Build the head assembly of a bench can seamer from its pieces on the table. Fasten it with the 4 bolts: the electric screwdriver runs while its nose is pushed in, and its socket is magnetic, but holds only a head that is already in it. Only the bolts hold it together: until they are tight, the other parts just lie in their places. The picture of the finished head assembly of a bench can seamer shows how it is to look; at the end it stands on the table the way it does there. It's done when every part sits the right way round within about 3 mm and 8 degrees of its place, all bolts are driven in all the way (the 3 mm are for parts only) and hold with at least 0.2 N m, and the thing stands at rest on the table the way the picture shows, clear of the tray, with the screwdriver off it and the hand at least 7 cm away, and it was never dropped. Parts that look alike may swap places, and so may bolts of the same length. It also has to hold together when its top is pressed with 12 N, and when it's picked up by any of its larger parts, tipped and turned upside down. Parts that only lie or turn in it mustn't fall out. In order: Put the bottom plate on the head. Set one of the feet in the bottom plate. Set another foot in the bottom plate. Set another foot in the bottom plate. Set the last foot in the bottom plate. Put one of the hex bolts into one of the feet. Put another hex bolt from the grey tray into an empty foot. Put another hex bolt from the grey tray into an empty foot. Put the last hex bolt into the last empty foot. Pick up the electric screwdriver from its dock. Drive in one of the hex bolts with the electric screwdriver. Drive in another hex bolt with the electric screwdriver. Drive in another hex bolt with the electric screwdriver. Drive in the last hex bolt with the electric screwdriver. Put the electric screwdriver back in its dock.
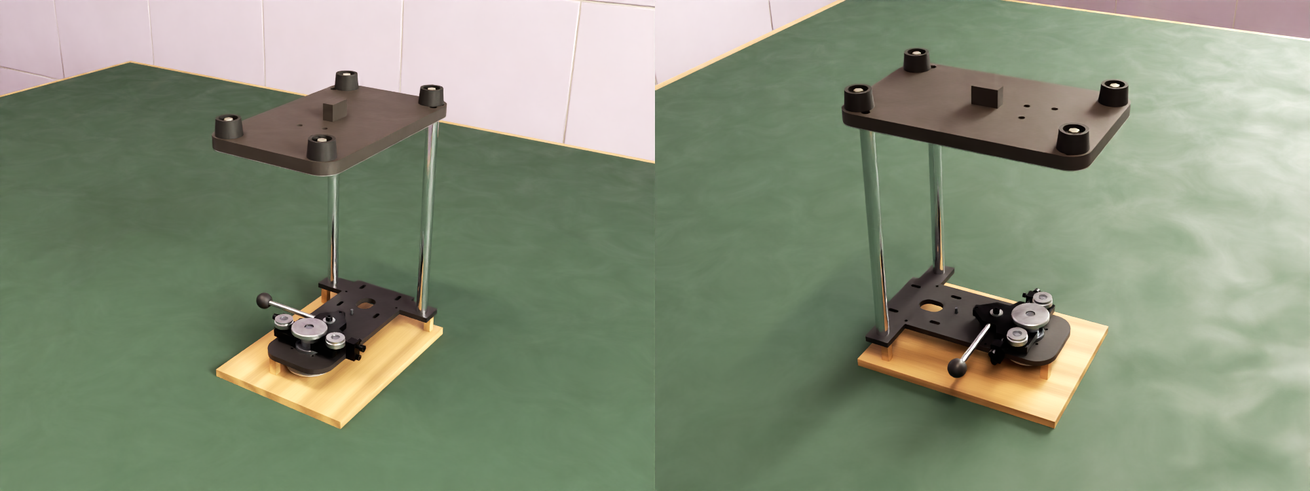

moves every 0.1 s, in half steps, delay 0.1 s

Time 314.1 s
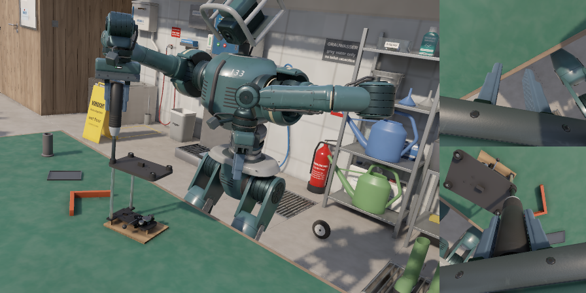C518 R440556494499600499405499469033e420520565 L525587481500600500496501600030e599523467

hold
hold
hold
hold
hold
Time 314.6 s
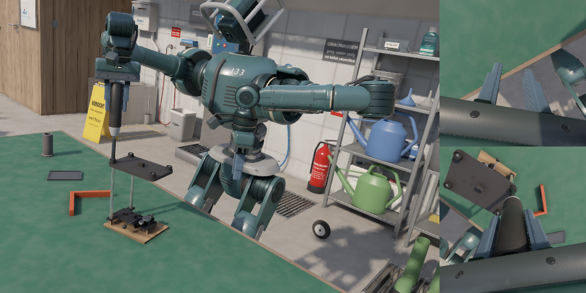C518 R440556494499600499405499469033e420521564 L525587481500600499496501600030e599522467

hold
hold
hold
hold
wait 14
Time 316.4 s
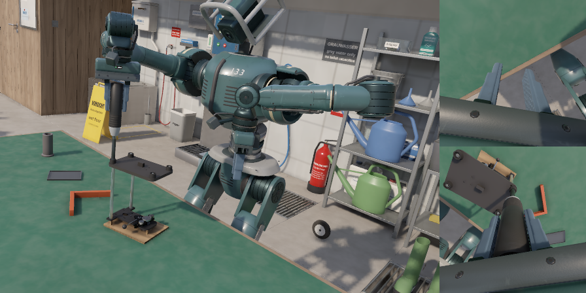C518 R440556494499600499405499469033e420521564 L525587481500600499496501600030e599522467

hold
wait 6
R498504499
R498496499e504490501
R497482501500498500500e505476504
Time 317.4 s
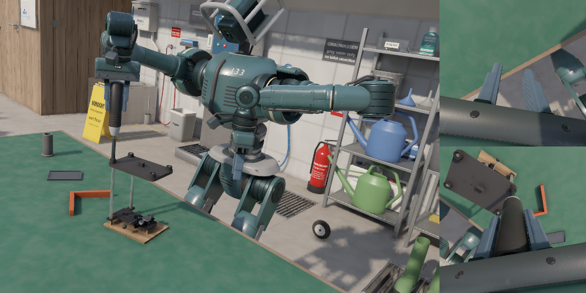C518 R440556494500600500405500469033e420520564 L525587481500600500496500600030e599522467

R497466503e508464507
R484456522500496500500e496454524
R462468553500492500500
R439486577500490500500e454488578
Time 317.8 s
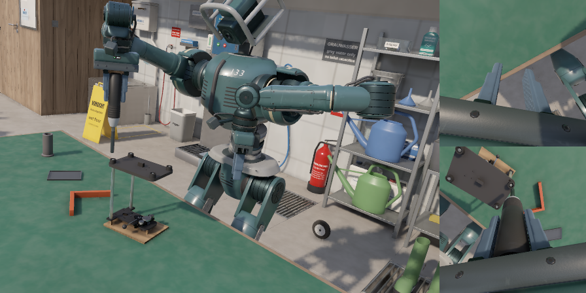C518 R437550497500600500406500467033e421514567 L525587481500600500496500600030e599523467

R431500585500490500500e456490591
R433506585500490500500
R437512585502490501500
R436516582502490501500e471514585
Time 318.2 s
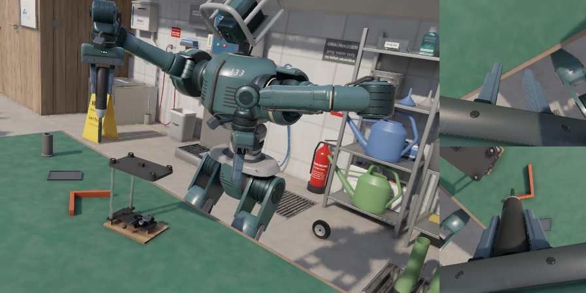C518 R423550515500600499409499459033e411512585 L525587481500600500496500600030e599523467

R434514582500490500500
R434512582500490500500
R434514582503490499500
R434514582503492499500
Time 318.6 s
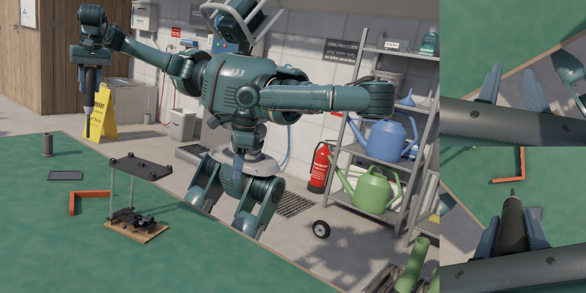C518 R408554533500600500412499453033e405517604 L525587481500600500496500600030e599523467

R432512581500492500500
R432512581500490500500
R433514579500490500500
R433514579500490500500e509516564
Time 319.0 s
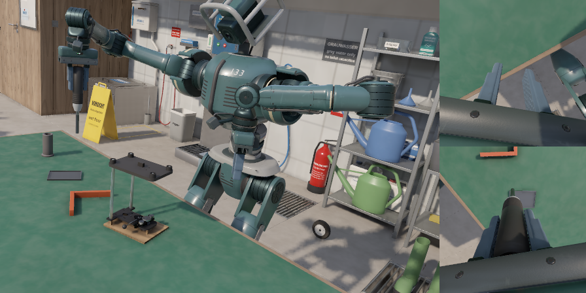C518 R393557551500600500416500446033e404522620 L525587481500600500496500600030e599523467

R432514581500490500500
R435512584499490502500
R437514585501490503500
R436514587502490501500
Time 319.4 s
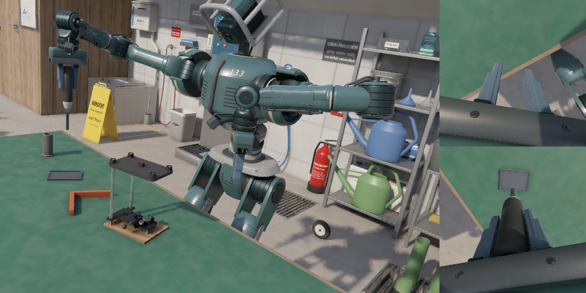C518 R378561568500600499420499440033e406526634 L525587481500600500496500600030e599523467

R435512586500490500500
R435510586500490500500
R435512584500490500500
R436514582500490500500e508502520
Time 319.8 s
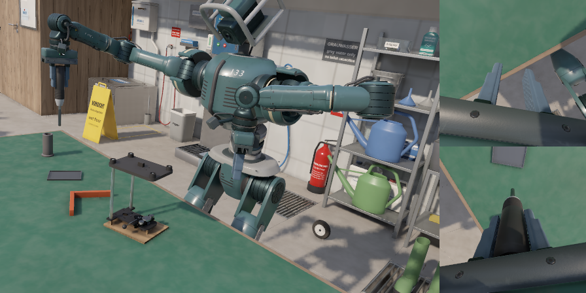C518 R364564587500600500425500434033e408530643 L525587481500600500496500600030e599523467

R436512582502490501500
R436514580501490503500
R437520578499490502500
R444522568500492500500
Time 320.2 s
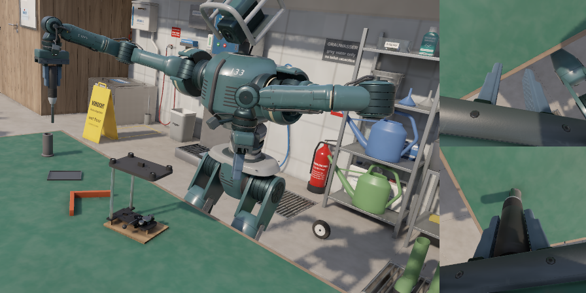C518 R349568605500600500430500429033e410531646 L525587481500600500496500600030e599522467

R459524550502494501500
R474524527501496503500
R490522511
R497520501500498500500
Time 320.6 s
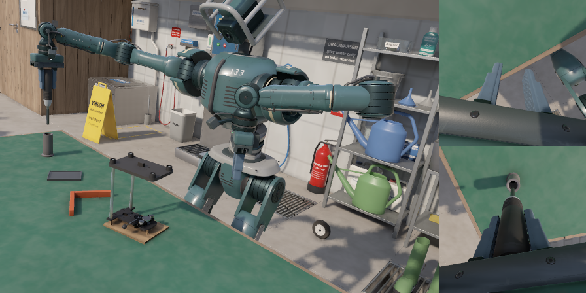C518 R341573614500600500433499426033e409532644 L525587481500600500496500600030e599522467

R501516498
R501510496
hold
hold
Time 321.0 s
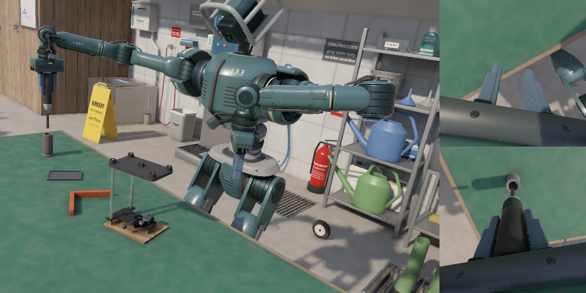C518 R341577614500600500433500425033e409533645 L525587481500600500496500600030e599522467

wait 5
R501506498
R501516498
R499528497
R499538497
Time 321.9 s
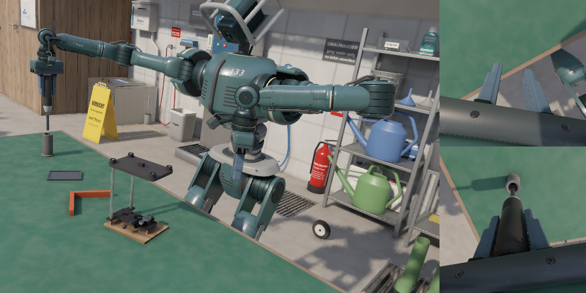C518 R341580614500600500433500426033e409533645 L525587481500600500496500600030e599522467

R500544500
R499546502
R500548500
R500548500
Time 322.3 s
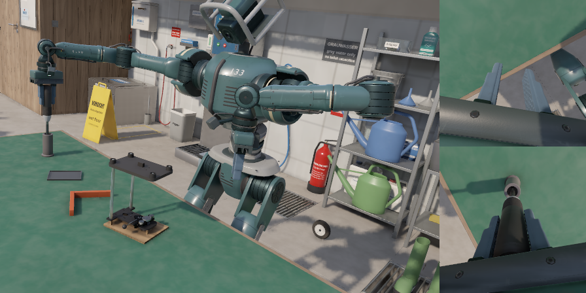C518 R341590614500600500433500426033e409536645 L525587481500600500496500600030e599522467

R501544498
R503538499
R503530499
R501524498
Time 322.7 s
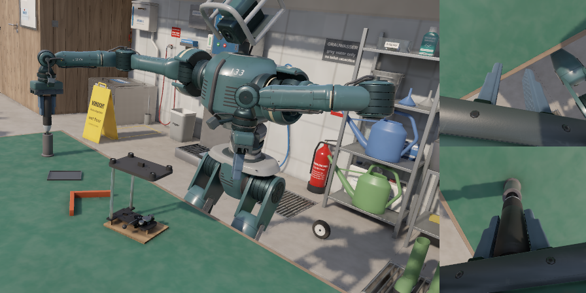C518 R341600614500600500433500426033e409538645 L525587481500600500496500600030e599522467

R501518498
R501512498
R500506500
R500504500
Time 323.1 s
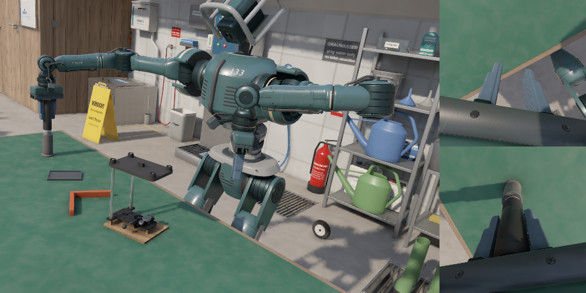C518 R341604613500600500433500426033e409539645 L525587481500600500496500600030e599522467

hold
R498502499
hold
hold
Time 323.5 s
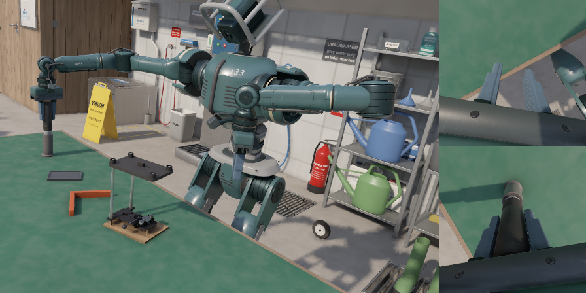C518 R341604614501600500433500426033e409539645 L525587481500600500496500600030e599522467

hold
hold
hold
R498502499499500502527
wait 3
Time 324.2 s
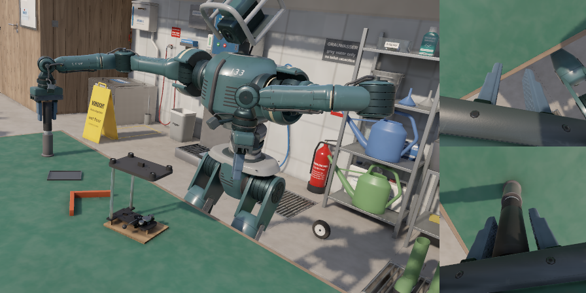C518 R341605613500600500433500426050e409539644 L525587481500600500496500600030e599522467

hold
hold
R500496500
R500486500
R500472500
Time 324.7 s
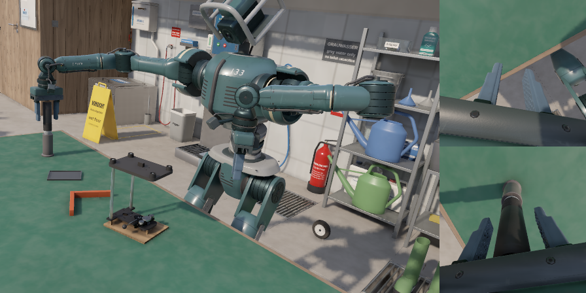C518 R341604613500600500433500426060e409539645 L525587481500600500496500600030e599522467

R500456500
R500442500e501480503
R500428500 Le500500500
R501428498
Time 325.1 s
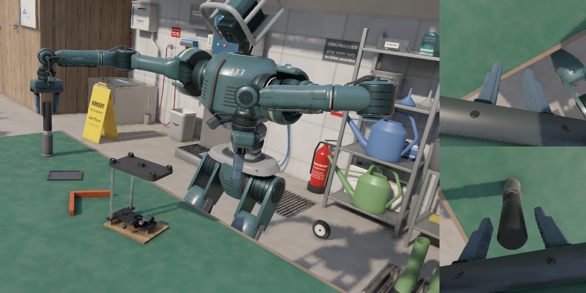C518 R341595613500600500433500426060e409537645 L525587481500600500496500600030e599522467

R500440500e499484496
R498454499
R500468500
R502480501
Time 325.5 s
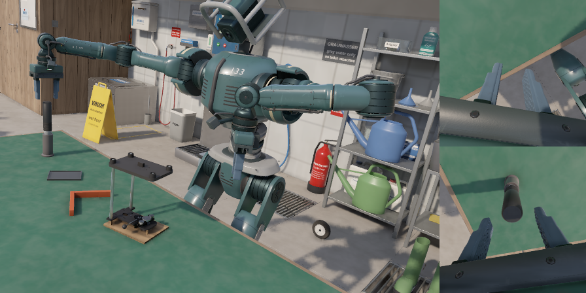C518 R341582613500600499433499426060e409533645 L525587481500600499496501600030e599522467

R500490500
hold
hold
hold
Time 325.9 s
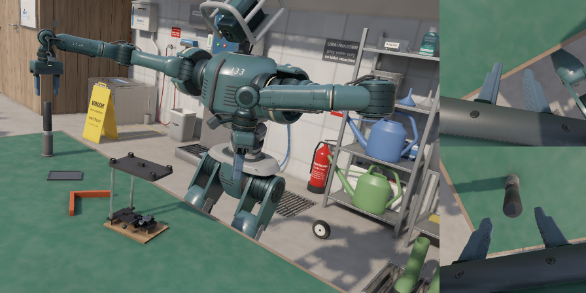C518 R341579613500600500433500426060e409533645 L525587481500600500496500600030e599522467

hold
hold
hold
hold
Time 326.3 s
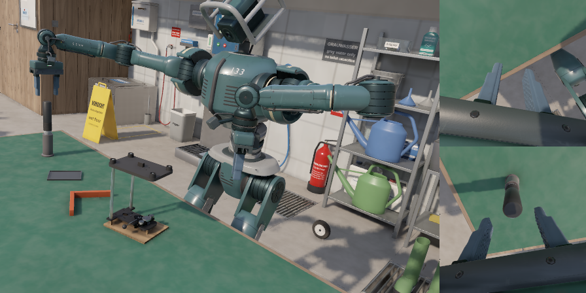C518 R341579613500600500433500426060e409533645 L525587481500600500496500600030e599522467

hold
hold
hold
hold
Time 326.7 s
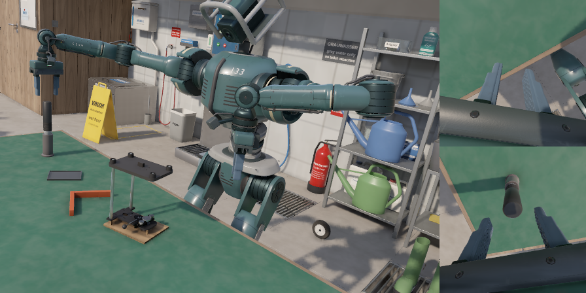C518 R341579613500600500433500426060e409533645 L525587481500600500496500600030e599522467

done
